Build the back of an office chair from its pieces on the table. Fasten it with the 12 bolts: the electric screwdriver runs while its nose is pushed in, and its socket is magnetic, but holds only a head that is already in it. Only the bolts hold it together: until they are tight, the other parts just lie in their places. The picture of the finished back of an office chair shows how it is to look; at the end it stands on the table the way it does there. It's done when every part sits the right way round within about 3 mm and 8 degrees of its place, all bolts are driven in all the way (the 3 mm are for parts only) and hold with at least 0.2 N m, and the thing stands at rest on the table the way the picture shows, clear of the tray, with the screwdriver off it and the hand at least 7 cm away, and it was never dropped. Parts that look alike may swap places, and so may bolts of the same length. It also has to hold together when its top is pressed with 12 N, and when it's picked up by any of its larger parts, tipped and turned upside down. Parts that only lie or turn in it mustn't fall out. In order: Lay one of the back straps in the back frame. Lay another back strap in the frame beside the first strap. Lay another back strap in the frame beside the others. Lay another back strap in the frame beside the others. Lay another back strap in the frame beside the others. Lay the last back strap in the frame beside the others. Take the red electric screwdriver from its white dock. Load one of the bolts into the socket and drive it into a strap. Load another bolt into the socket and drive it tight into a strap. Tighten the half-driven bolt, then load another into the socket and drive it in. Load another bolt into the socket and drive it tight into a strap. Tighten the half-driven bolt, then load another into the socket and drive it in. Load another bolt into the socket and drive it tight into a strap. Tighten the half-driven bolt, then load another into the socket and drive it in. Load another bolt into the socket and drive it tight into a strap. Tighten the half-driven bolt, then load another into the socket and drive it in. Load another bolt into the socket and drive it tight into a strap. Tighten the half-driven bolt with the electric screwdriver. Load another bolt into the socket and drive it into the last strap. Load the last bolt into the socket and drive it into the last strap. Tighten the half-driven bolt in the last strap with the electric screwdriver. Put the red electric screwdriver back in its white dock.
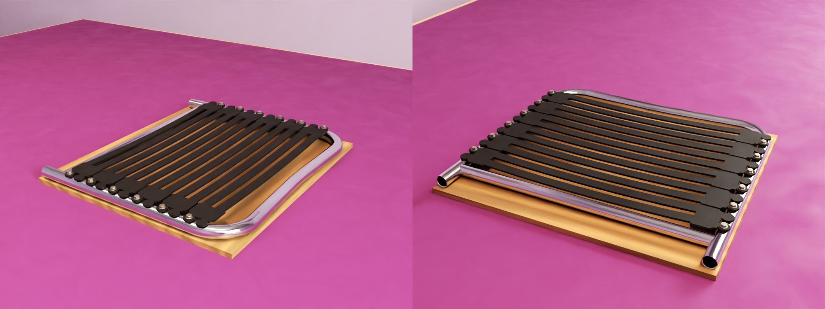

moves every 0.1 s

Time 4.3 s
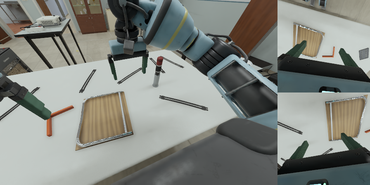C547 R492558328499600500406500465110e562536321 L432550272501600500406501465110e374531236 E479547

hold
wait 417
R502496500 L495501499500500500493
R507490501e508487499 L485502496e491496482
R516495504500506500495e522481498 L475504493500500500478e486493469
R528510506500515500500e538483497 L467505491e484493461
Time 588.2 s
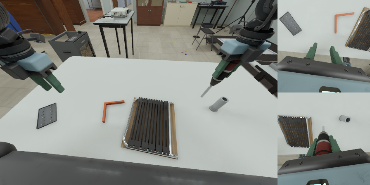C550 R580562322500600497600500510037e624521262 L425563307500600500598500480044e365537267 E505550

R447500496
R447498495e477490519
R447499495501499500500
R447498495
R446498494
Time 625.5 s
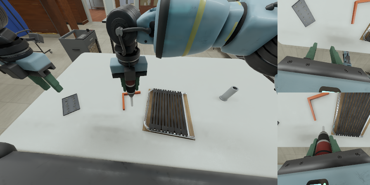C550 R493571314499600500599501513037e567515290 L422564308500600500598500480044e364537266 E505550

R499514498497500499500 L478531513500500500503
R499521498497500499500 L474540516500496500500
R499518499498500499500 L473542517500491500490
R500510500 L474540516499478500500
L476538513497463500490
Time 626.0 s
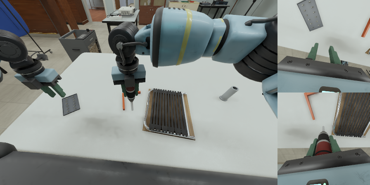C550 R492579314500600496599500513037e565520291 L408585317501600498600499504032e361543259 E505550

L480533512497455499500
L482531511497453499494e499504497
L484527510497453499500
L485525510498452498494
L485525511498453497500
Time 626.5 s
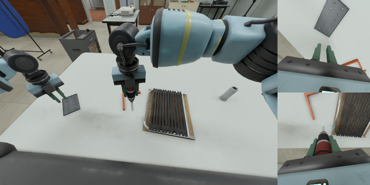C550 R492580314500600496599500513037e565520292 L399602323507600495560500580019e360547257 E505550

L485525511498453497495
L484527512499452497500
L483528512500452497495
L482530513501454497500e498502495
L482532513501458497500
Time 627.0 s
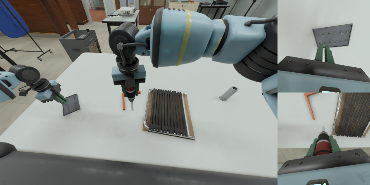C550 R492579314500600496599500513037e565520292 L390617330515599504477500597008e359550255 E505550

L485528511501468497500
L491523507501481498500
L496514504501492500500
L499506501
hold
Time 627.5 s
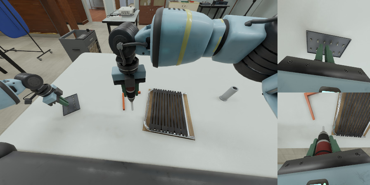C550 R492579314500600496599500513037e565520292 L386625333515598508453500588008e360552256 E505550

hold
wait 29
L500501500
L502506501
L503511502
L502512501
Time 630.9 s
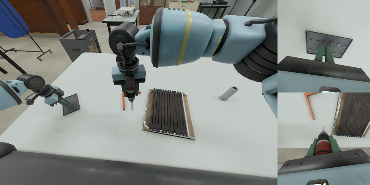C550 R492579314500600496599500513037e565520292 L387628333515598508453500588008e360553256 E505550

L500509500
hold
L500501500
L500501500500500500492
hold
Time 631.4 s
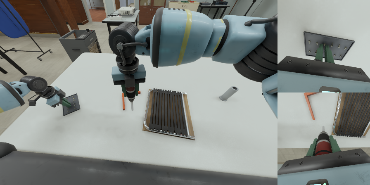C550 R492579314500600496599500513037e565520292 L387630333515599508453500588002e361554257 E505550

hold
hold
hold
hold
hold
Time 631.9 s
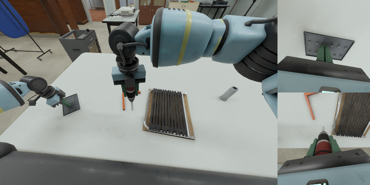C550 R492579314500600496599500513037e565520292 L387630333515599508453500588002e361554257 E505550

hold
hold
hold
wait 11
L502493500500498501500
L504484499499495502500
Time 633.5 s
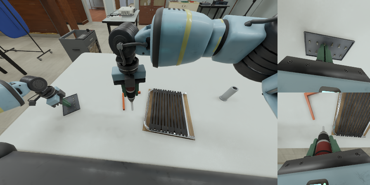C550 R492579314500600496599500513037e565520292 L387629333515599508452500588002e361554257 E505550

L516482497495488506500
L530487494491478511500
L539493492486470515500e518504534
L541498490482465516500
L542500489479463515500
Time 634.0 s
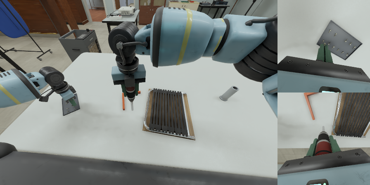C550 R492579314500600496599500513037e565519291 L403623329494599490419501559002e368554269 E505550

L541500488478462512500
L541500487476461508500
L540499488475462504500
L543498489474462500500e530513522
L545498490475462497500
